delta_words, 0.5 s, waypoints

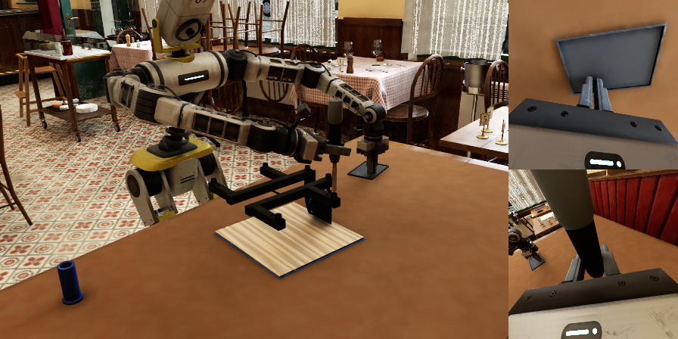R 197 405 1144, 93 26 26, 27 0 -96, 29. L 392 673 1654, 0 100 0, 84 0 54, 6. Base. Camera 690, -2 37 93, 100 4 0

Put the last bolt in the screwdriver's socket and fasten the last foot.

R down 2 tipaway 0 close 29 L left 5 away 7 close 6 B500500500
